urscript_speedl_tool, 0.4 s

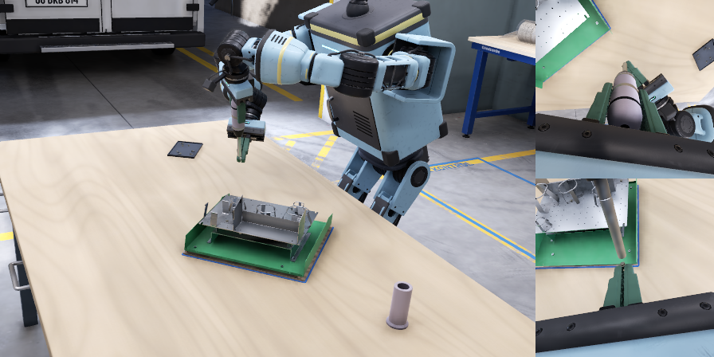R -38 652 1688, -10 66 -74, -99 -1 13, 2. L -51 494 1611, 6 93 37, -44 -31 84, 36. Base. Camera 1546, 2 39 92, 100 -6 0

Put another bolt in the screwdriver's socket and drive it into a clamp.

speedl(in_tool([0.000, 0.000, 0.000, 0.00, 0.00, 0.00]), a=5) # right
rq_move(255) # right
speedl(in_tool([-0.010, 0.008, 0.018, 0.00, 0.00, 0.00]), a=5) # left
rq_move(255) # left
set_base([0.000, 0.000, 0.000])
